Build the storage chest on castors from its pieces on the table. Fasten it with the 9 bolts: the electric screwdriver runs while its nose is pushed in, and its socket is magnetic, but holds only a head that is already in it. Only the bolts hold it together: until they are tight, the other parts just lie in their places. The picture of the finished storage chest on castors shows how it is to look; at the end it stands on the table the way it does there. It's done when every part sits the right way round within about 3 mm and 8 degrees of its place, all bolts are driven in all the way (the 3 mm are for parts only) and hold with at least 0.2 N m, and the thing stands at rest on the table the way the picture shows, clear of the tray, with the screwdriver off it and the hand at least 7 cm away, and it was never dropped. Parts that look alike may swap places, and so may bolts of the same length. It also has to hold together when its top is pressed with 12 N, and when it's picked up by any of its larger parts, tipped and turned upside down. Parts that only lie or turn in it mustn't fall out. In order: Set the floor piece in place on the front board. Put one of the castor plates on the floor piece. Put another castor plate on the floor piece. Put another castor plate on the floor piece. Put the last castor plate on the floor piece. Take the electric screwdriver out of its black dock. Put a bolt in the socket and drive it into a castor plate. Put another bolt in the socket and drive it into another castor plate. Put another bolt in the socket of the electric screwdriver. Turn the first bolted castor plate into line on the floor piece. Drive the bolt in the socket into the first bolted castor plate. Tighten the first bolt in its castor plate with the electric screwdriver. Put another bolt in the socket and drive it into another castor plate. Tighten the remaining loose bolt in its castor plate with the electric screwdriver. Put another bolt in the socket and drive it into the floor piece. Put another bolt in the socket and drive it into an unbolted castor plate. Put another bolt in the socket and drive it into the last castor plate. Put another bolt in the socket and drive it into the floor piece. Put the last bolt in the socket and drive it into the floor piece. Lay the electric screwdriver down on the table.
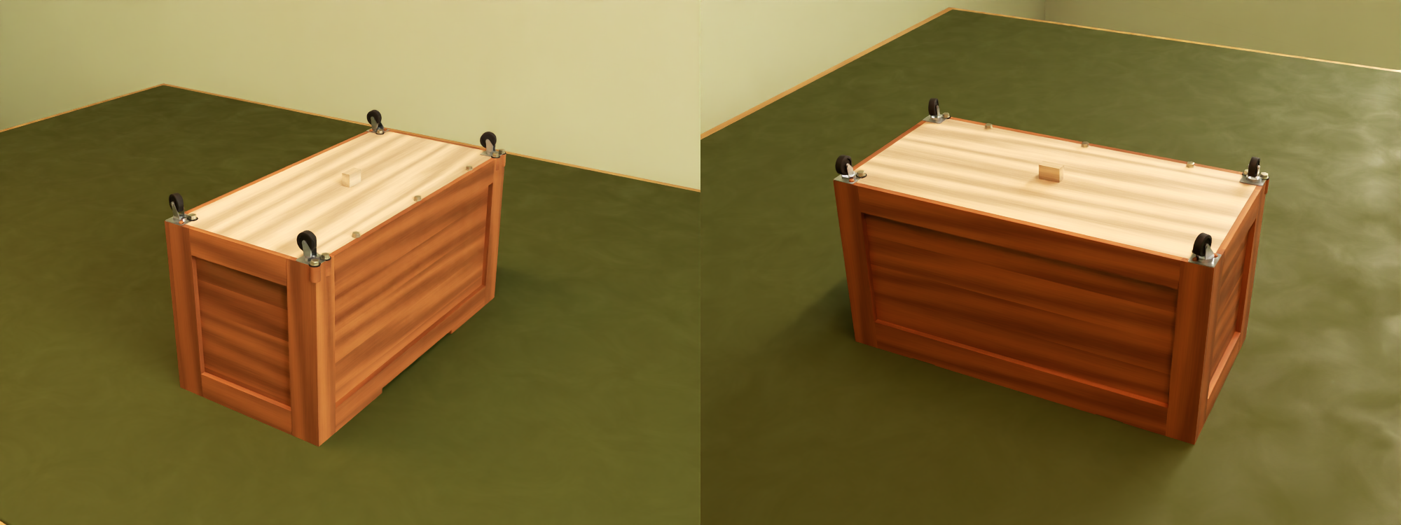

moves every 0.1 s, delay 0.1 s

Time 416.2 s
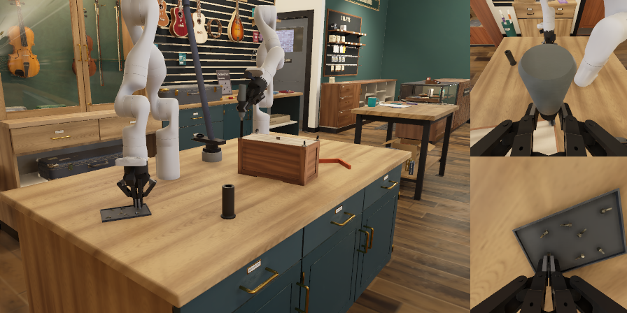C514 R421609534500600501400500495002e423456563 L507540636451564441423500564030e536437742

hold
hold
hold
hold
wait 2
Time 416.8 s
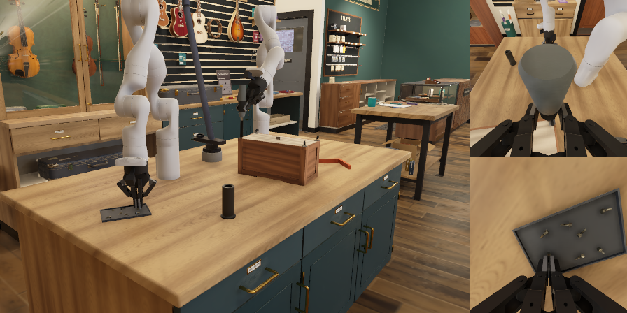C514 R421609534500600501400500495002e423456563 L507540636451564441423500564030e536437742

hold
hold
hold
hold
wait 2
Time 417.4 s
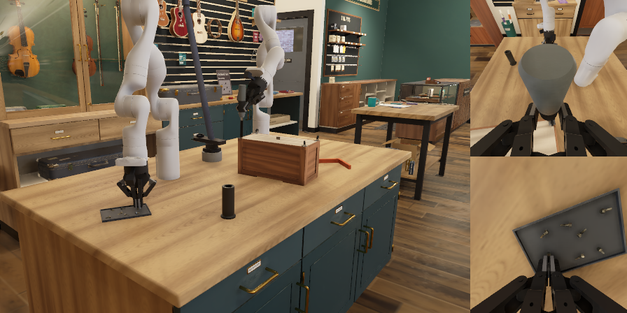C514 R421609534500600501400500495002e423456563 L507540636451564441423500564030e536437742

hold
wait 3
L500502500
L499503500
hold
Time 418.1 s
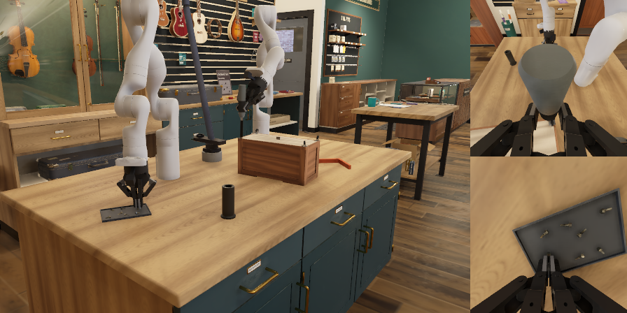C514 R421609534500600501400500495002e423456563 L507540636451564441423500564030e536437742

L500503500
L500503500
hold
hold
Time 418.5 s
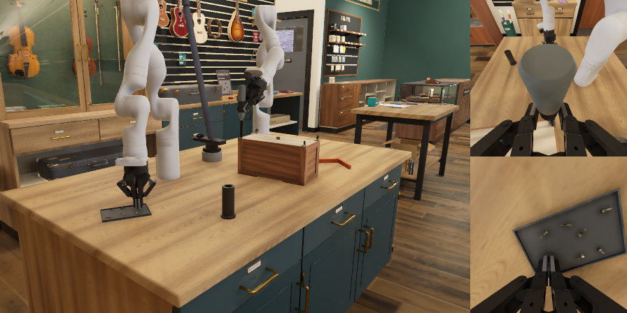C514 R421609534500600501400500495002e423456563 L507540636451564441423500564030e536437741

L499503500
hold
hold
hold
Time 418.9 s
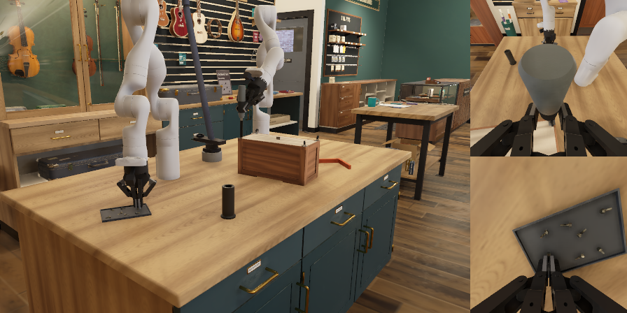C514 R421609534500600501400500495002e423456563 L507541636451564441423500564030e536437741

L500503501
hold
L500503500
hold
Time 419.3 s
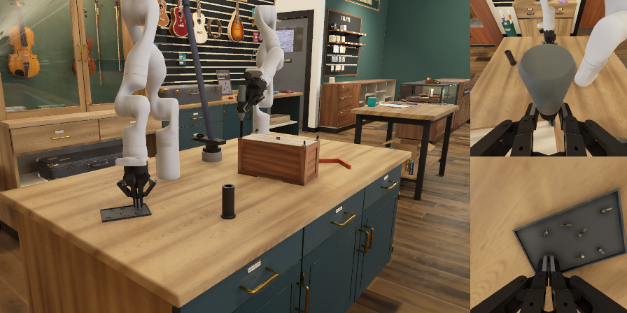C514 R421609534500600501400500495002e423456563 L507541636451564441423501564030e536437741

hold
L500503500
hold
hold
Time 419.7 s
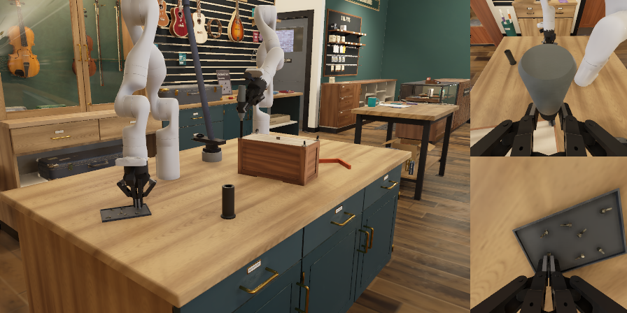C514 R421609534500600501400500495002e423456563 L507541636451564441423500564030e536437741

L501503500
hold
hold
hold
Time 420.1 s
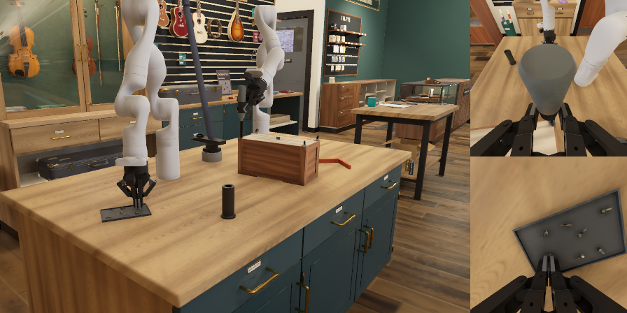C514 R421609534500600501400500495002e423456563 L507541636450564441423500564030e536437741

hold
hold
L500501500
hold
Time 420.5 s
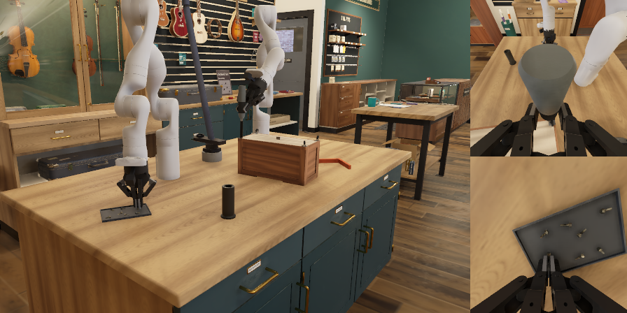C514 R421609534500600501400500495002e423456563 L507541636451564441423500564030e536437741

L500500501
L500500501
hold
hold
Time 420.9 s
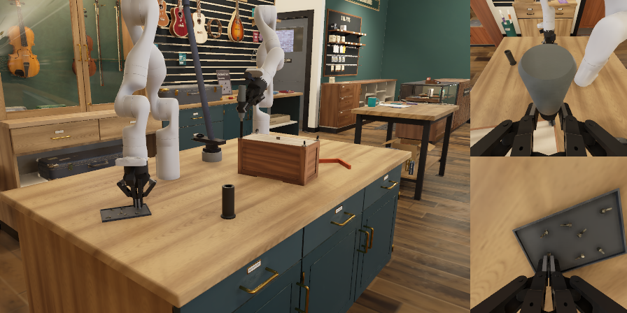C514 R421609534500600501400500495002e423456563 L507541636451564441423500564030e536437741

hold
hold
hold
hold
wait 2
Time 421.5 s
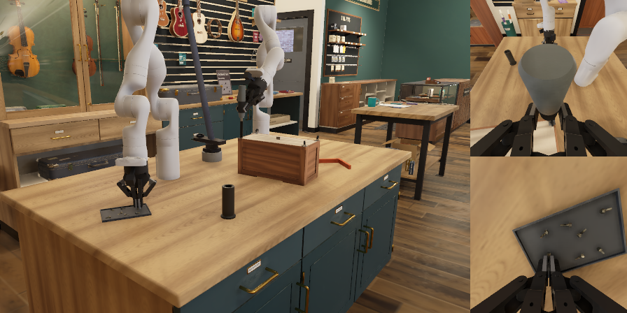C514 R421609534500600501400500495002e423456563 L507541636451564441423500564030e536437741

hold
hold
hold
hold
hold
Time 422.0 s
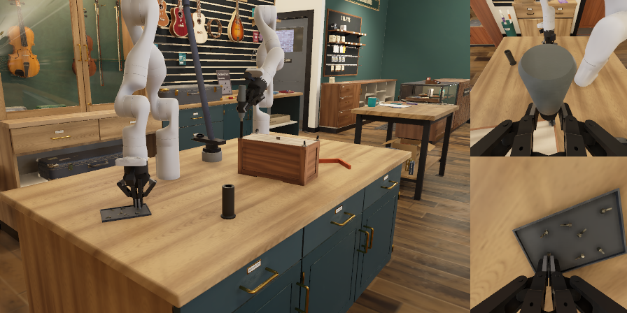C514 R421609534500600501400500495002e423456563 L507541636451564441423500564030e536437741

hold
hold
hold
hold
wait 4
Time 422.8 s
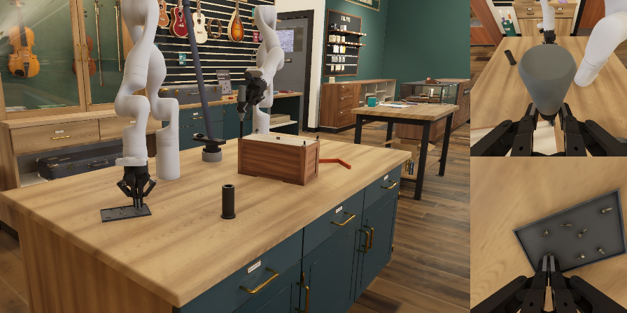C514 R421609534500600501400500495002e423456563 L507541636451564441423500564030e536437741

hold
R499496501 L501500497502500501500
R499490501 L503500494505500503500
R503482502501497499500 L505500490509500506500
R509477505504492498500 L507501488511500509500
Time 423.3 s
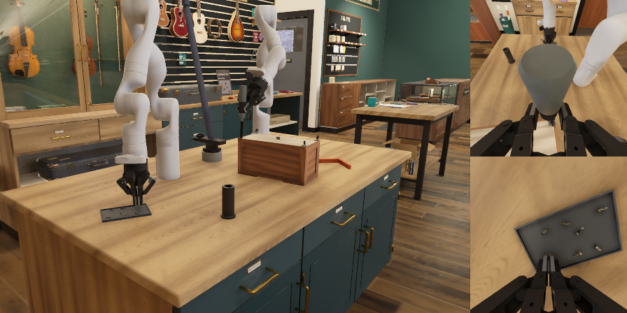C514 R421605535501600501400501493002e423453566 L508541634448566446423492564030e536437737

R515477507506488496500 L509502487513500510500e501507461
R519481508507485494500 L509503487513501510500
R520486510508484492500 L508503487512500509500
R520488511507483492500 L508503488512499509500
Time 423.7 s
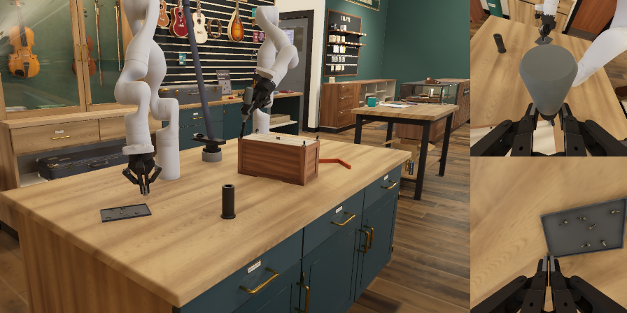C514 R428597538506599511404509474002e421450571 L512542628438567459427470561030e538441720

R520489512507483491500 L506499491508499507500
R521489511507483491500 L503492495
R521489509507484490500 L501480496
R523489509507484490500 L501468493498499499500
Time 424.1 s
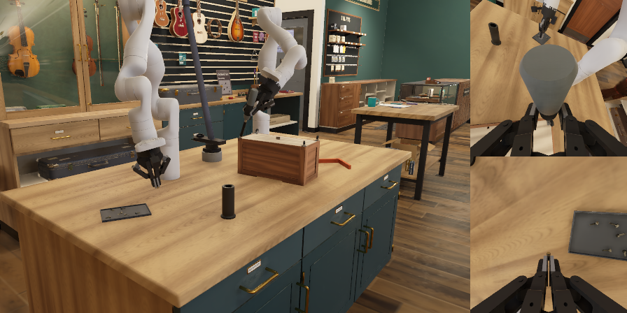C514 R437592543514596522415524453002e418451571 L514540626435566464428461558030e539442715

R522490510506484489500 L501463484496499497500
R521491512506484489500 L500465472494498494500
R520491511505484488500 L499470463492496493500
R521491510505484487500 L499474458490495492500
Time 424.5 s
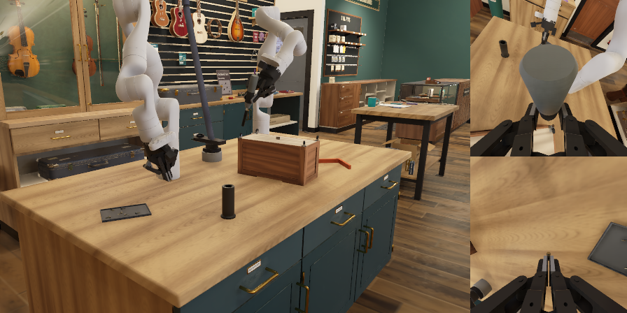C514 R446588547522592534433539437002e414453568 L514526615441568457424470558030e537441719

R521491510505485487500 L500476457489495492500
R521490510504486487500 L501476457489496491500
R522489510504486487500 L502477459489496492500
R521489510504486486500 L501478462490496493500
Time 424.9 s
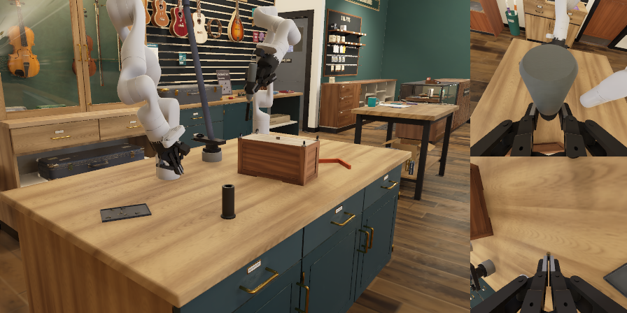C514 R455583552530584544457553427002e410457564 L514516598452567444418488556030e534442717

R520489510503486486500 L501483469491496494500
R520489511503486485500 L500488475493497495500
R521489510503487485500 L501496484495498496500
R520490509503487485500e486516485 L501503492
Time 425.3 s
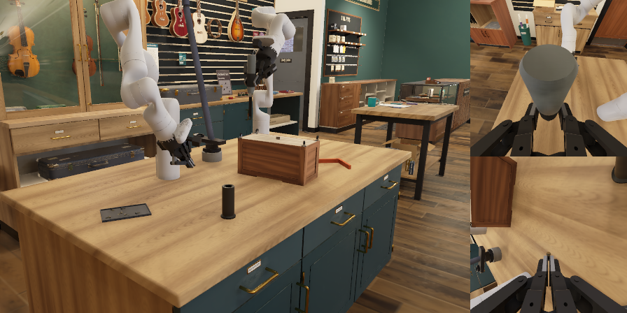C514 R463578556537576554484563424002e407461560 L514511587459565436416500554030e532443715

R520490509502488484500 L500504498
R520490510502488484500
R520490511502489483500 L500500500
R521489510501489483500
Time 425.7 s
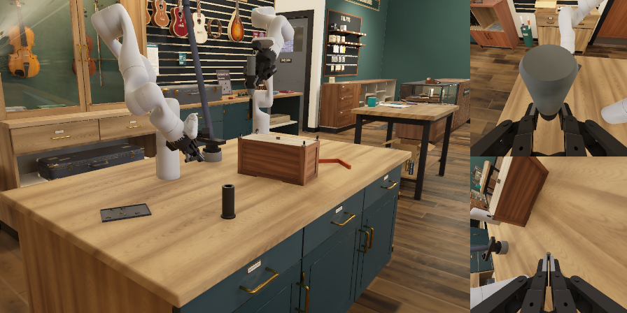C514 R471574560542565563513565425002e402468554 L514513586459564435415501553030e532443715

R521489509501490483500
R521489510501490483500
R521490510501491482500
R521489510500492482500
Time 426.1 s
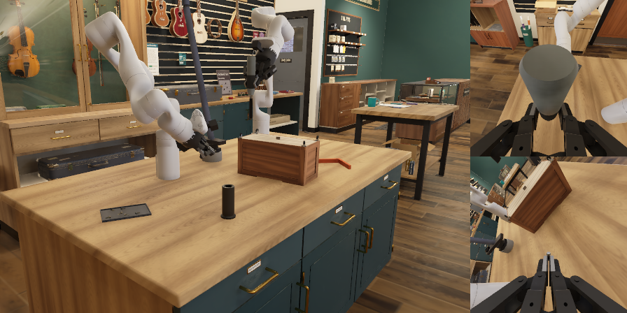C514 R480569564547553570539558429002e398475548 L514513586459564435415501553030e532443714

R521489510500492482500
R520488511500492481500
R520488511500493481500
R520489511500494481500
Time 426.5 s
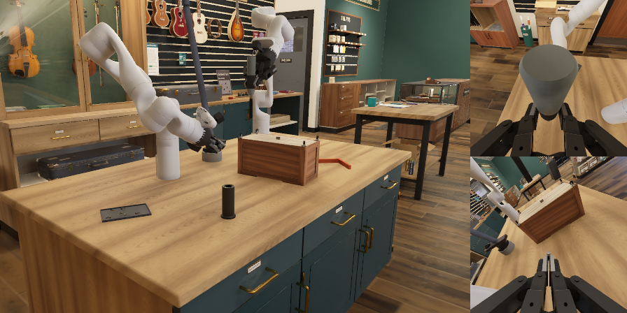C514 R489564569552540576561544434002e395484542 L514513586459564435415501553030e532443714

R520489511500494481500
R520489510500495481500
R520488510499496481500
R521488510499496481500
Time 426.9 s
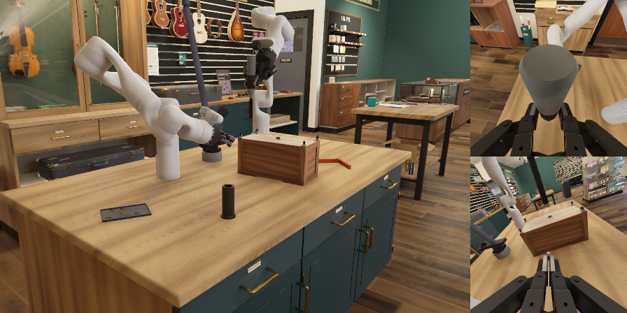C514 R497560573555526579576524440002e394496536 L514513586459564435415501553030e532443714

R522488511499497481500
R523488512499497481500
R522489516499498484500
R520491522500499490500
